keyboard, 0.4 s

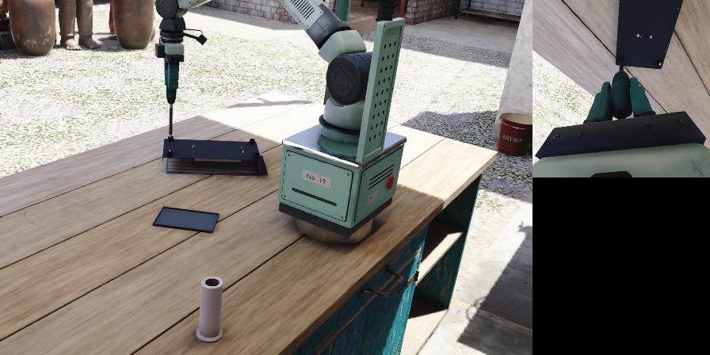R -241 482 1728, 1 100 0, 39 0 -92, 30. Camera 1478, 3 40 91, 100 -8 0

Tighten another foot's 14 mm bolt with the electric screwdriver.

> f4 w1 x30
